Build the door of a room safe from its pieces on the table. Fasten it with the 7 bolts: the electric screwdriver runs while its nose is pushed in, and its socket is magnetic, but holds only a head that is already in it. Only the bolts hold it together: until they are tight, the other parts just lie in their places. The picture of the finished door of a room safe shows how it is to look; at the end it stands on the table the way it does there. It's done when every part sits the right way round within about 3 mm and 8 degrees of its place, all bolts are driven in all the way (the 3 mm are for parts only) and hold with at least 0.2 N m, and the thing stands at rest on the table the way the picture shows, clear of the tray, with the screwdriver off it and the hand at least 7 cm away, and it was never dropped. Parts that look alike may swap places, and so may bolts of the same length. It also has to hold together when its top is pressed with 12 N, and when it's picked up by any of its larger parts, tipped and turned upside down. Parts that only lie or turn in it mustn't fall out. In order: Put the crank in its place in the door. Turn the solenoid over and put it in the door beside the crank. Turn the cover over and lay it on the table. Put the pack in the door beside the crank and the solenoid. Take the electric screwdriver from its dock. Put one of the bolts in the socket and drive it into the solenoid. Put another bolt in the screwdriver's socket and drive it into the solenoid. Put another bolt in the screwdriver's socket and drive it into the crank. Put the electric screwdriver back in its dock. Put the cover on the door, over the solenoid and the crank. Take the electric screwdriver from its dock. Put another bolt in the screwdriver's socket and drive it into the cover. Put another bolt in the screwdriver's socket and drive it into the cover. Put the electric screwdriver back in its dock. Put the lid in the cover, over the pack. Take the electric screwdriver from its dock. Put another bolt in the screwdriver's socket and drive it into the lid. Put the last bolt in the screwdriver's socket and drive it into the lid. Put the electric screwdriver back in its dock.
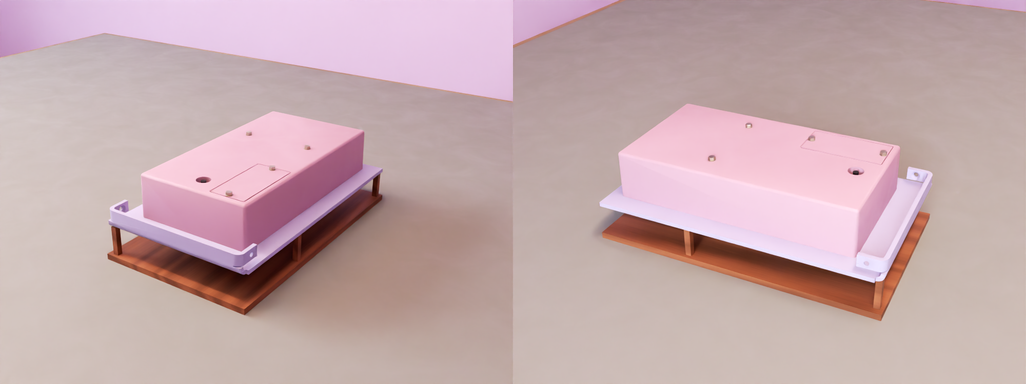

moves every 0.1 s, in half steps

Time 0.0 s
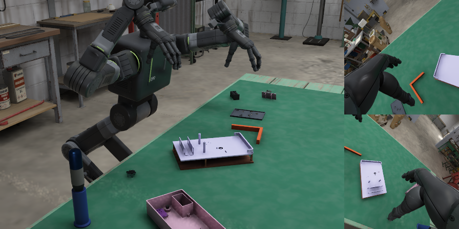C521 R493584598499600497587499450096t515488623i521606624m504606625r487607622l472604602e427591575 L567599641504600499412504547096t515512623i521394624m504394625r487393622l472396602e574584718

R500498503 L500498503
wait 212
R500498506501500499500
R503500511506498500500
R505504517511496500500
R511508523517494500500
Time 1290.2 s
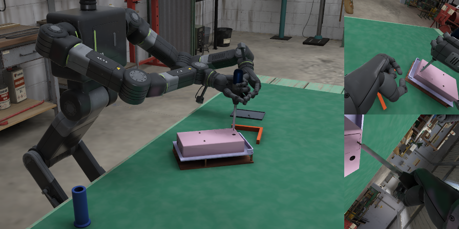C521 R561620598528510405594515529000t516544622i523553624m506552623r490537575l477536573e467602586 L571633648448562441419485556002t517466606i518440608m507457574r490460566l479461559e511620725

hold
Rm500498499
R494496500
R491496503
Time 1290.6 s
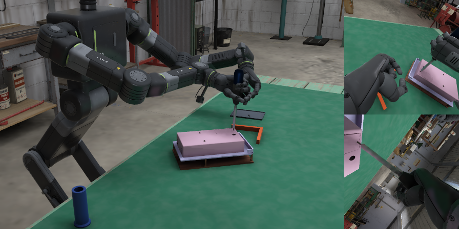C521 R561620598528511405594515529000t516543622i523553624m506552623r490537575l477536573e467601586 L571633648448562441419485556002t517466606i518440608m507457574r490460566l479461559e511620725

R490496504
R490498504m500499500
hold
R496500501
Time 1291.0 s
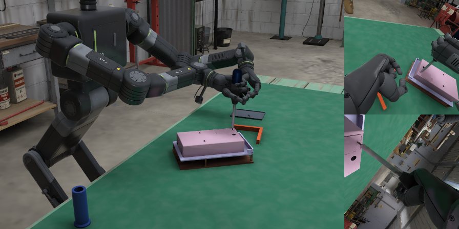C521 R560620599528510404595515529000t516543622i523553624m506552624r490537575l477536573e467602586 L571633648448562441419485556002t517466606i518440608m507457574r490460566l479461559e511620725

R501500499500500500500
R504500496
R506498494
R504498493i499496499m500498499
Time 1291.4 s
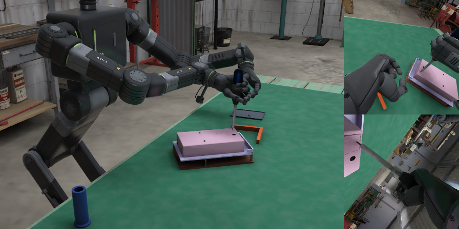C521 R561620598528510405594515529000t516543622i523553624m506552624r490537575l477536573e467602586 L571633648448562441419485556002t517466606i518440608m507457574r490460566l479461559e511620725

hold
R496496496
R493496498t500504499
R490496501
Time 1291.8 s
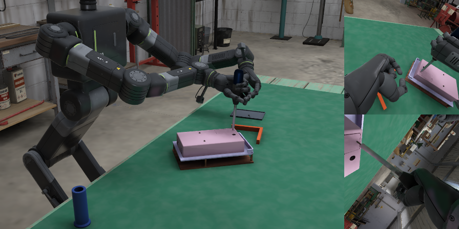C521 R561620598528510405594515529000t516543622i523553625m506552623r490537575l477536573e467602586 L571633648448562441419485556002t517466606i518440608m507457574r490460566l479461559e511620725

R490498504
R490498504
hold
R497500500
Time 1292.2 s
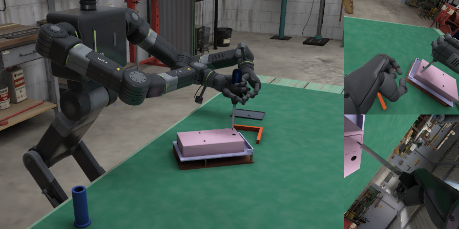C521 R560620599528510404595514529000t516543622i523553625m506552623r490537575l477536573e467602586 L571633648448562441419485556002t517466606i518440608m507457574r490460566l479461559e511620725

R503498497
R504498496
Ri499495499
R499498499
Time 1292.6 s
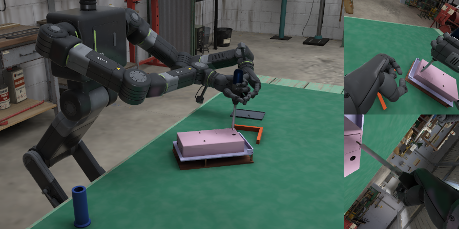C521 R561620598528510405594515529000t516543622i523553625m506552623r490537575l477536573e467602586 L571633648448562441419485556002t517466606i518440608m507457574r490460566l479461559e511620725

hold
hold
hold
hold
Re460594560
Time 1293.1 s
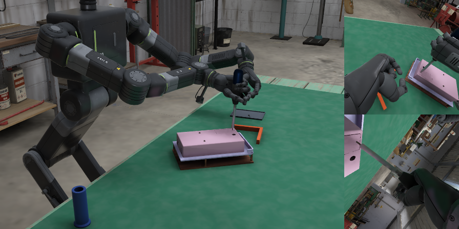C521 R561620598528510405594515529000t516543622i523553625m506552623r490537575l477536573e467602586 L571633648448562441419485556002t517466606i518440608m507457574r490460566l479461559e511620725

hold
R493498493
hold
R500494497
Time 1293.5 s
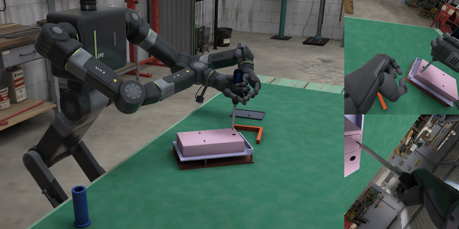C521 R561620598528510404594515529000t516543622i523553625m506552623r490537575l477536573e462614593 L571633648448562441419485556002t517466606i518440608m507457574r490460566l479461559e511620725

R503494500
hold
hold
R492496497
